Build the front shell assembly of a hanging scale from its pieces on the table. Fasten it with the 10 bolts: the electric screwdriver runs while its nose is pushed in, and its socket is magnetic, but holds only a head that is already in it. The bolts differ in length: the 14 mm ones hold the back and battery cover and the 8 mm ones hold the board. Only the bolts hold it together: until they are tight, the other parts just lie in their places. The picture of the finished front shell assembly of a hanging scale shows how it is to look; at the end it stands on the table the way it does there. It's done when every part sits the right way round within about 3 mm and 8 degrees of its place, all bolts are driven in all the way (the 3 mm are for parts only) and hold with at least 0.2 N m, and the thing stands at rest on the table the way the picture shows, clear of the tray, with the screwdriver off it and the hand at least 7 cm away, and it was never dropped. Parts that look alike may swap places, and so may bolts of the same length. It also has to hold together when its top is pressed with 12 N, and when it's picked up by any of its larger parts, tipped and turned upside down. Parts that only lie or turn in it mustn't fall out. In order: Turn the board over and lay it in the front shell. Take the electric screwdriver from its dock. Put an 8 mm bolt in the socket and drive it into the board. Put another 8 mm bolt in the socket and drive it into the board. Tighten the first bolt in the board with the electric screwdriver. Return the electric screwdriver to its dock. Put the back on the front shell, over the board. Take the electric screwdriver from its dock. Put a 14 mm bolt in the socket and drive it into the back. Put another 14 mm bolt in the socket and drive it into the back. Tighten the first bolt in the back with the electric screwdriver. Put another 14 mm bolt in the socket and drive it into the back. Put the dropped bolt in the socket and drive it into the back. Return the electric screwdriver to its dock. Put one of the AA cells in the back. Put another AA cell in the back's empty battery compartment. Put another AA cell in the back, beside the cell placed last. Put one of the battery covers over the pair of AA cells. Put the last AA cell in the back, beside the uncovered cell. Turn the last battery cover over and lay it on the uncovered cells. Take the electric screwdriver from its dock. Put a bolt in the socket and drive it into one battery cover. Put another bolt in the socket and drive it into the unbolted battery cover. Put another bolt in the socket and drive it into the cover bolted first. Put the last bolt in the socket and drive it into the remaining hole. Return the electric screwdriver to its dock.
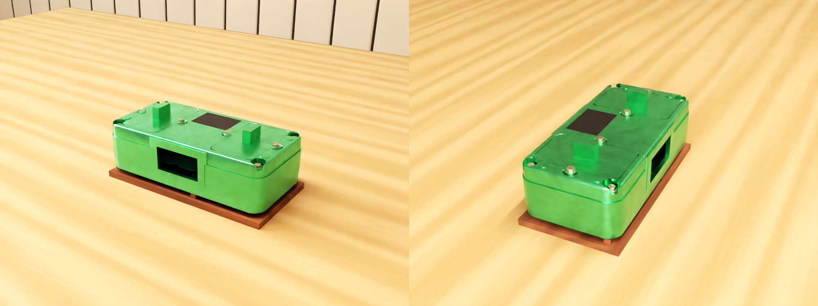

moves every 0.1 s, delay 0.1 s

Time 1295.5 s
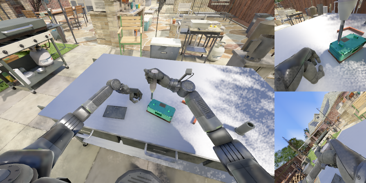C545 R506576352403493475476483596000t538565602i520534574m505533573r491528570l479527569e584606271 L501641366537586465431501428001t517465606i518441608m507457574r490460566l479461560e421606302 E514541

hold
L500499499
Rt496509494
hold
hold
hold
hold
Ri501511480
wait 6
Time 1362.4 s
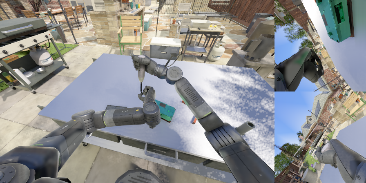C545 R490560363401490486486497599000t537565602i519534573m506533573r491528570l479527569e576596282 L505612357439531573422492438000t517461607i519448608m507457572r490459564l479461558e439605307 E514541

L500497497
hold
hold
hold
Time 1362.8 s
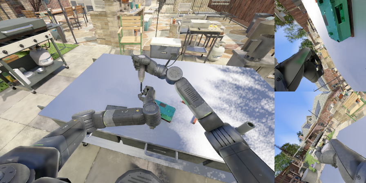C545 R490560363401490486486497599000t537565602i519534573m506532573r491528570l479527569e576596282 L505611357439531573422492438000t517461607i519448608m507457572r490459564l479461558e439605307 E514541

hold
hold
hold
Rl498511478
L500499499
hold
Rt496508495
Rl499512478
hold
hold
Rl499512478
hold
Rl500512478
Rt497508495
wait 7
Ri503511480
hold
hold
Rt497508495
hold
Rl499512478
hold
hold
Ri502511480
hold
Rm499510482
L500500501
L500502502
L500503503
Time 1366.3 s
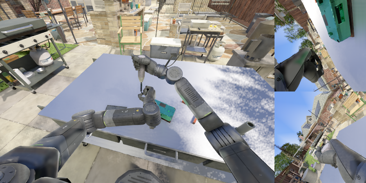C545 R490560363401490486486497599000t537565602i520534573m505532573r491528570l479527569e576596282 L505611357439531573422492438000t517461607i519448608m507457572r490459564l479461558e439605307 E514541

L500504504e499497502
L500504504
L501503503
hold
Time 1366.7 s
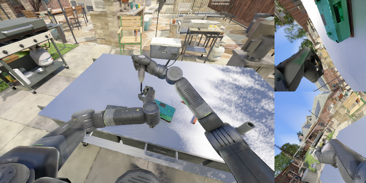C545 R490560363401490486487497599000t537565602i520534573m505532573r491528570l479527569e576596282 L505613359439530573422492438000t517461607i519448608m507457572r490459564l479461558e438605307 E514541

L500499499
hold
L500498499
hold
Rm500510482
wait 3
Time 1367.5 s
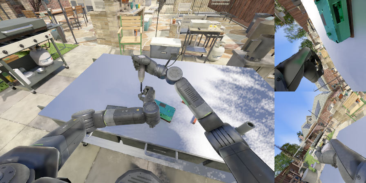C545 R490560363401490486486497599000t537565602i519534573m506532573r491528570l479527569e576596282 L505614359439531573422492438000t517461607i519448608m507457572r490459564l479461558e438605307 E514541

hold
hold
Ri501511481
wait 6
Ri502511480
hold
Rt497509495
hold
hold
hold
hold
Rl498511478
hold
hold
hold
hold
Rl499512479
hold
Rt497509494l500512478
hold
hold
hold
hold
R500498498500498500500 L500498498500502500500
R500498497500496500500 L499498498500505500500
R501498496500492500500i503511481 L498498497501508499500
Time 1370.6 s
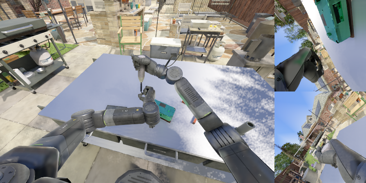C545 R490560362402489485485497599000t537565602i519534573m506533573r491528570l479527569e576597282 L505613359440531574421492439000t517461607i519448608m507457572r490459564l479461558e438605307 E514541

R501498495500490500500 L498498497501510498500
R501497495500490501500 L498498497500509499500
R501497496501493500500 L499498498500507499500
L500499498
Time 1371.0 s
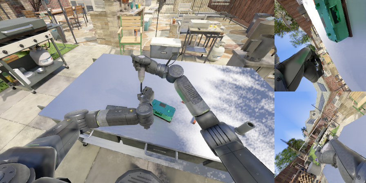C545 R490560361405487473473497596000t537565602i520534573m506532573r491528570l479527569e573596283 L505613359450531581414493450000t517461607i519448608m507457572r490459564l479461558e431604307 E514541

hold
R500498498500500500500
hold
Ri502511480
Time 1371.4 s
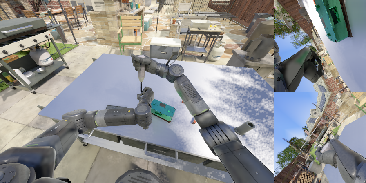C545 R490560361405487471471496596000t537565602i520534573m506532573r491528570l479527569e572596284 L505613358452531582413494451000t517461607i519448608m507457572r490459564l479461558e429604307 E514541

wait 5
Rt497508495
hold
hold
hold
hold
Rm499510482
hold
hold
Rl499512479
hold
hold
hold
Ri501511480r498514479
hold
hold
Rm500510482
hold
hold
hold
Ri502511480
Rr498514480
hold
Rt496508495
hold
hold
L500498499500501500500t500498499i500503498
L500498500500503500500t500496498i501504497m500500498r500500498l500500499
L499498501500504500500m500500497r500500497l500500498
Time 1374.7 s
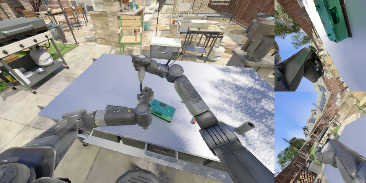C545 R490560360405487471471496596000t536565602i519534573m505532573r491528570l479527569e571596284 L505613358452532582413494452000t517461607i519448608m507457572r490459564l479461558e429604307 E514541

L498497502500506499500m500500497
Rt497508495 L499497502500507499500m500500497r499500497l501499498
L499496500500505499500m500500497l501499498
L500496499r500499498l500499498
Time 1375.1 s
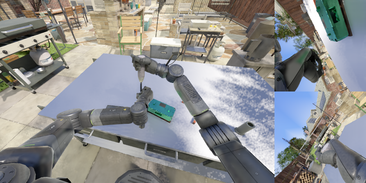C545 R490560360405487471471496596000t537565602i519534573m505532573r491528570l479527569e572596284 L505613360460532586409494459000t517460607i519448608m507457568r490459561l479460555e425602306 E514541

L501496499m500499498r500499498
hold
Ll500500499
hold
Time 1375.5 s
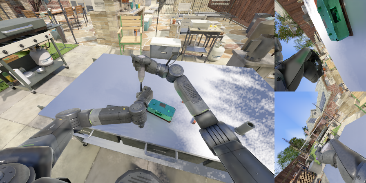C545 R490560361405487471471496596000t537565602i519534573m505532573r491528570l479527569e572596284 L505612360461532586408495460000t517460607i519448608m507456566r490458559l478459553e424602307 E514541

Ri503511481 L500498499
L499498499
hold
Rr499514480 L500498498
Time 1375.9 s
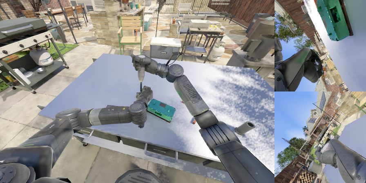C545 R490560360405487471471496596000t537565602i520534573m505532573r491528570l479527569e572596284 L504612360461532586408495460000t517460606i519448608m507456566r490458558l478459553e424602307 E514541

L501498498
Rt497507496 L502498499
hold
L501498500
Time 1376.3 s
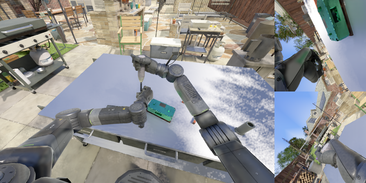C545 R490560361405487471471496596000t537565602i520534573m506532573r492528570l479527569e572596284 L505612360461532586408495460000t517460607i519448608m507456566r490458558l478459553e424602307 E514541

Ri502511480
Rr498514480l499511478
L500498499t501497499
hold
L500498498
hold
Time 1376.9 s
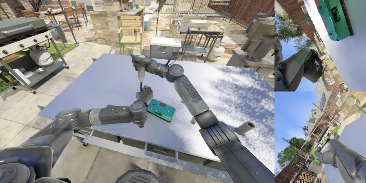C545 R490560360405488471471496596000t537565602i520534573m506532573r491528570l479527569e572596284 L505612360461532586408495460000t518460607i519448608m507456566r490458558l478459553e424602307 E514541

L500498499
hold
Li501505497
Lt499497499
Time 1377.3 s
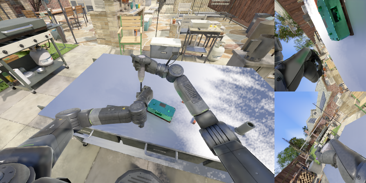C545 R490560360405487471471496596000t537565602i520534573m506532573r491528570l479527569e572596284 L505612360461532586408495460000t518460607i519448608m507456566r490458558l478459553e424601307 E514541

Rl499512478
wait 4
L501499498
Rl500512478 L501500498
L501501498
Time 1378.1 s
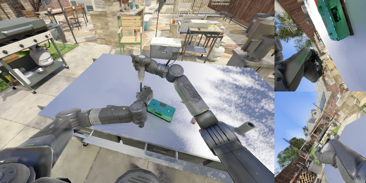C545 R490560360405487471471496596000t537565602i520534573m506532573r491528570l479527569e571596284 L505612360461532586408495460000t518461607i519448608m507456566r490458558l478459553e424602307 E514541

hold
hold
Rt498508495
hold
hold
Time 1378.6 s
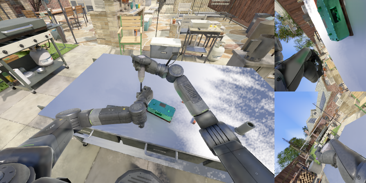C545 R490560361405487471471496596000t537565602i520534573m506532573r491528570l479527569e572596284 L505612360461532586408495460000t517460607i519448608m507456566r490458558l478459553e424602306 E514541

hold
hold
L500499498
Rl499512478 L499498498
Rt497508496 Lt501498499i501503498
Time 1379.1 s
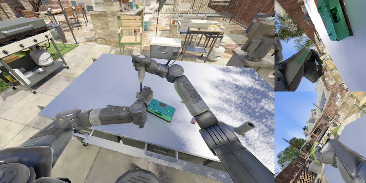C545 R490560361405487471471496596000t538565602i520534573m506532573r491528570l479527569e572596284 L505612360461532586408495460000t517460607i519448608m507456566r490458558l478459553e424602306 E514541

Ri501511481 Lt500499500i500501500
Lt500501500i500499500
Rt496508495 Lt500502500i500498500
Lt500503500i500497500
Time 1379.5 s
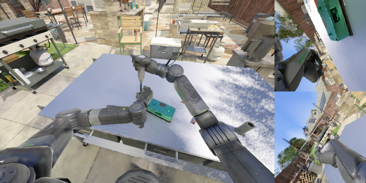C545 R490560360405487471471496596000t537565603i519534573m505532573r491528570l479527569e572596284 L504612359461532586408495460000t517461607i520448608m507456566r490458558l478459553e424602306 E514541

Lt500506500i499493500m500500503r500500502l500500502
Rl499512479 Lt501504500m500501505r500501505l500500503
Lm499500506l500500503
Ri502511480 Lm499500505r500501505l500500503
